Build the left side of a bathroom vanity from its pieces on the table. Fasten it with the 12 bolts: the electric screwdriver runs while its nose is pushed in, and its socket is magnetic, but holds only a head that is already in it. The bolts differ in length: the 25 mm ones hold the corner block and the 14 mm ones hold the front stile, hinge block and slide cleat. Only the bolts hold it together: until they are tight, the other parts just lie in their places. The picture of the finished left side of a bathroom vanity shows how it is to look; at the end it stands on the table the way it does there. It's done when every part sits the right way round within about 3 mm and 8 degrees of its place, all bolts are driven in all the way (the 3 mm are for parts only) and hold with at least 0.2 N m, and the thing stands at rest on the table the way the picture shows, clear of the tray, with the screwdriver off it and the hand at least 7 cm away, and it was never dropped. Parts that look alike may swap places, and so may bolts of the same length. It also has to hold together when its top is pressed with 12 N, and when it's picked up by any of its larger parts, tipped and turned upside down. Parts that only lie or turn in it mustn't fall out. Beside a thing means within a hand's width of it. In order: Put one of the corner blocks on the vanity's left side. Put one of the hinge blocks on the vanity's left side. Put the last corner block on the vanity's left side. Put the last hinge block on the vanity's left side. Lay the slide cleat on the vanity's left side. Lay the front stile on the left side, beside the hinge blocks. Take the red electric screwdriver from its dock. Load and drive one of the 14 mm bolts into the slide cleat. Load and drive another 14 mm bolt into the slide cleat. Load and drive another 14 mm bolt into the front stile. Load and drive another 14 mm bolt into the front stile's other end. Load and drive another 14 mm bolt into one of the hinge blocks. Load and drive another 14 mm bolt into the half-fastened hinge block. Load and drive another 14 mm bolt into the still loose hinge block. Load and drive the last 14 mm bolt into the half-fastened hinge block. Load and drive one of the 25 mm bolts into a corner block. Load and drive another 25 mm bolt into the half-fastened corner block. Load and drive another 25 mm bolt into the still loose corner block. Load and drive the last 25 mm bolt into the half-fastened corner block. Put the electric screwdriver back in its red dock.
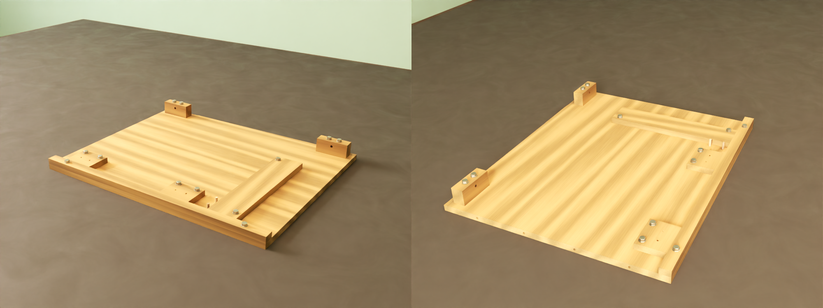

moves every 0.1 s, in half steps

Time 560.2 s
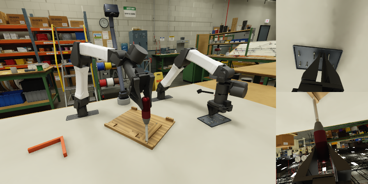C519 R505554356538557428587505550035 L601597414499600500596501527010

hold
L501506504
hold
hold
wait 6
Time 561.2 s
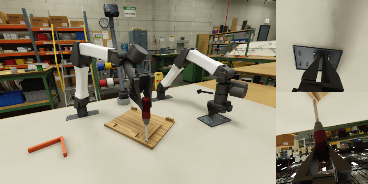C519 R505554356538558428587505550035 L601598414499600500596501527010

hold
hold
hold
hold
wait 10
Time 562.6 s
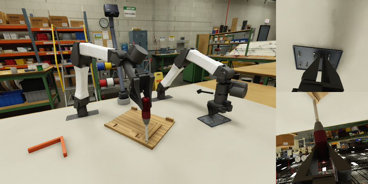C519 R505554356538558428587505550035 L601598414499600500596501527010

hold
hold
hold
hold
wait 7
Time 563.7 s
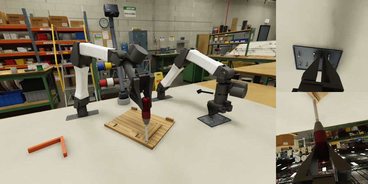C519 R505554356538558428587505550035 L601598414499600500596501527010

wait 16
R514454485 L503504501
R511452482 L504504499
L506506498
R514458485 L506510500
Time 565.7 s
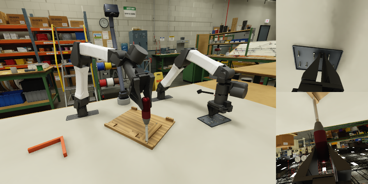C519 R505554355538558428587505550035 L601598414499600501596501527010

R514460485 L503510501
R514460485 L503510501
R512462485
R512462485 L501508502503500501490
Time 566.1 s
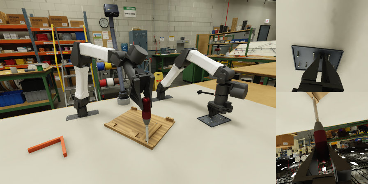C519 R505555355538557428587505550035 L601599413499600500596501527010

R512466485
hold
R512468485
hold
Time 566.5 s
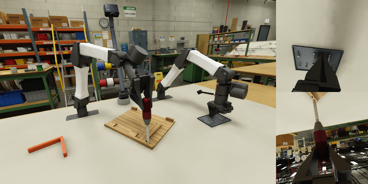C519 R505555355539557427587504550035 L601599413499600500596501527001

hold
hold
R510470486
hold
hold
hold
R512470485
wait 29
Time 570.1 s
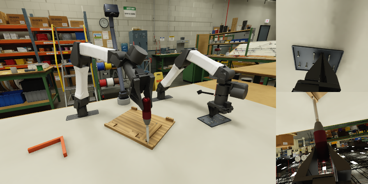C519 R505555355539556427587504550035 L601599413499600500596501527001

R508460487
R503450491491502486500
R501446491
R503446491489502485500
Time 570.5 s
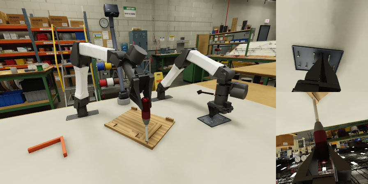C519 R504555356539557428587504550035 L601599413499600500596501527001

hold
hold
hold
hold
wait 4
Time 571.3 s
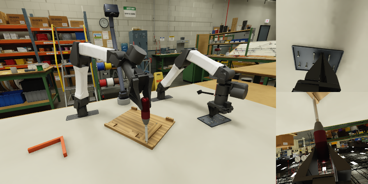C519 R504555356539557428587504550035 L601599413499600500596501527001

hold
hold
hold
hold
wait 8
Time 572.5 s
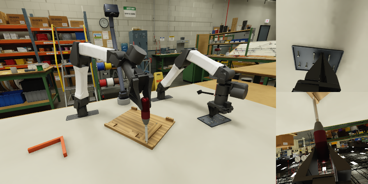C519 R504555356539557428587504550035 L601599413499600500596501527001

hold
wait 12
R510446486
R511446484
R513444481
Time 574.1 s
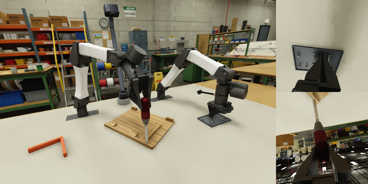C519 R504555355539557428587504550035 L601599413499600500596501527001

hold
hold
hold
hold
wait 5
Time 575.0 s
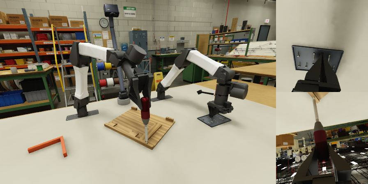C519 R504554355539557427587504550035 L601599413499600500596501527001

hold
hold
hold
hold
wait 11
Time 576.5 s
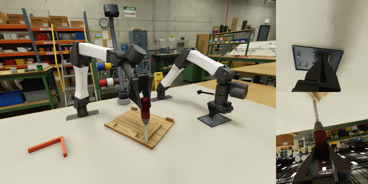C519 R504554355539557427587504550035 L601599413499600500596501527001

hold
hold
hold
hold
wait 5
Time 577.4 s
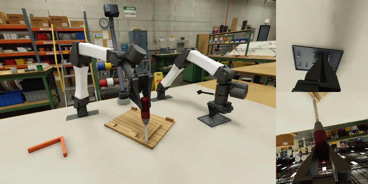C519 R504554355539557427587504550035 L601599413499600500596501527001

R516448484
R517450488
R518452490
R515456489
R515458489
R515460489
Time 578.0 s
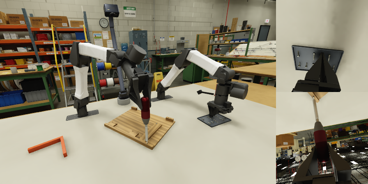C519 R504554356539556427587504550035 L601599413499600500596501527001

R515462489
hold
R515460487
R515460487
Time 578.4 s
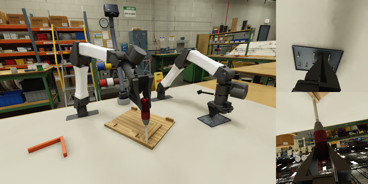C519 R504555355539556427587504550035 L601599413499600500596501527001

R515462489
R515462487
R514460485
hold
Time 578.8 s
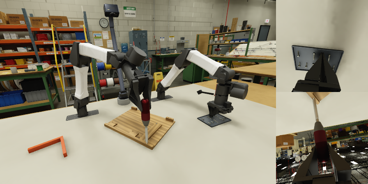C519 R504556355539556427587504549035 L601599413499600500596501527001

hold
R514456485
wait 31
R514460485
R514464485
